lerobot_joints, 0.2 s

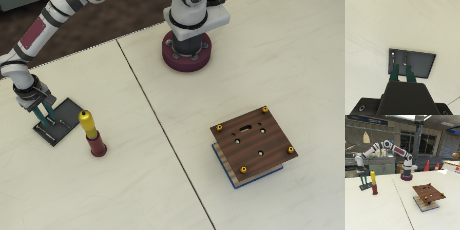R joints 84 58 67 -11 66 48, 81 -505 45, 10 3 -99, -45 89 -1, 18. Camera 719 -395 1005, -45 21 -87, 43 90 0
{"j1.pos": 83.8, "j2.pos": 58.0, "j3.pos": 67.1, "j4.pos": -10.9, "j5.pos": 65.9, "j6.pos": 47.5, "grip.pos": 23}

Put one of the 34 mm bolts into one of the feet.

{"j1.pos": 83.6, "j2.pos": 58.4, "j3.pos": 69.1, "j4.pos": -12.3, "j5.pos": 63.0, "j6.pos": 50.5, "grip.pos": 23}
